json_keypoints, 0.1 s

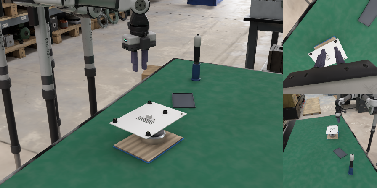R 578 -169 243, 0 0 -100, 47 88 0, 28. Base. Camera 1153 -1236 670, -43 81 -40, 88 47 -1
{"arm": {"points": [578.3, -169.3, 363.1, 566.5, -190.2, 243.1, 589.3, -148.0, 243.0]}, "base": [0.0, 0.0, 0.000]}

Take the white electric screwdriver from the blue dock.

{"arm": {"points": [579.7, -110.9, 376.9, 570.4, -136.5, 256.9, 587.7, -85.4, 256.8]}}
